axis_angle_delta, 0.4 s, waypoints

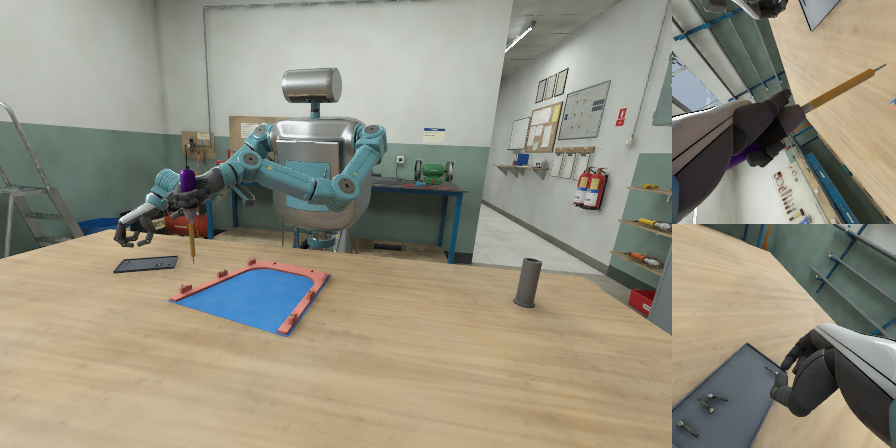R 649 -286 43, 14 17 -97, 76 -65 0, 0, tips 18 37 106, 19 58 108, 6 44 74. L 716 -10 209, 88 32 -35, -33 94 5, 0, tips 66 -95 79, 21 -30 75, 5 -27 62. Base. Camera 1187 598 353, -89 -40 -24, -42 91 4

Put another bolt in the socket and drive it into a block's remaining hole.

right position: 0.7 -1.2 -1.0; rotation: -0.84 0.54 -0.10 7.8; gripper: 0.0; thumb: -0.1 0.0 0.0; index: 0.0 0.0 0.1; middle: 0.0 0.0 0.0
left position: -0.1 -0.1 0.2; rotation: -0.44 0.89 -0.10 0.3; gripper: 0.0; thumb: -0.2 0.0 0.1; index: 0.0 -0.1 -0.7; middle: 0.0 -0.5 -0.5
base: 0.0 -0.1 0.0
